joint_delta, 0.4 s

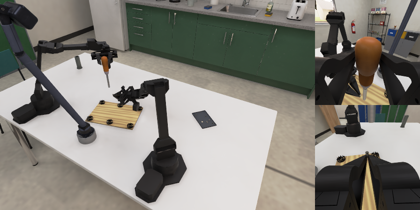R joints 50 18 114 102 47 49, 267 6 888, -16 93 -33, 98 18 3, 2. L joints 40 20 75 83 96 84, 261 38 1103, -73 -68 -11, -68 73 -1, 37. Camera -491 -757 1633, 68 40 -62, 52 -86 0

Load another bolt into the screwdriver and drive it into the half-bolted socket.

R510526465591492451498 L494521486487513493496
